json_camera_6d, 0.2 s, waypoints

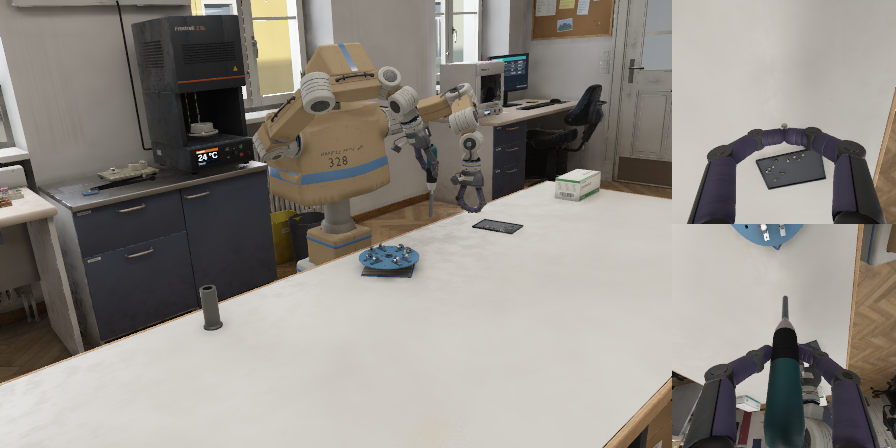R 288 -158 1651, 41 81 42, -33 -30 90, 24, tips 0 -19 145, 0 21 146. L 446 -37 1807, 6 95 31, -59 -21 78, 0, tips 0 7 129, 0 -6 130. Base. Camera 643, -7 -95 -31
{"right": {"position": [0.288, -0.158, 1.651], "rotation": [-0.849, 0.510, -0.140, -0.328, -0.300, 0.896], "gripper": 0.024, "thumb": [0.000, -0.019, 0.145], "index": [0.000, 0.021, 0.146]}, "left": {"position": [0.446, -0.037, 1.807], "rotation": [-0.803, 0.230, -0.550, -0.592, -0.210, 0.778], "gripper": 0.000, "thumb": [0.000, 0.007, 0.129], "index": [0.000, -0.006, 0.130]}, "base": [0.000, 0.000, 0.000]}

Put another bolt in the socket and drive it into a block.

{"right": {"position": [0.284, -0.159, 1.649], "rotation": [-0.845, 0.514, -0.148, -0.327, -0.278, 0.903], "gripper": 0.009, "thumb": [0.000, 0.009, 0.131], "index": [0.000, -0.018, 0.124]}, "left": {"position": [0.445, -0.043, 1.805], "rotation": [-0.804, 0.218, -0.553, -0.592, -0.201, 0.781], "gripper": 0.000, "thumb": [0.000, 0.006, 0.128], "index": [0.000, -0.002, 0.127]}, "base": [0.000, 0.000, 0.000]}
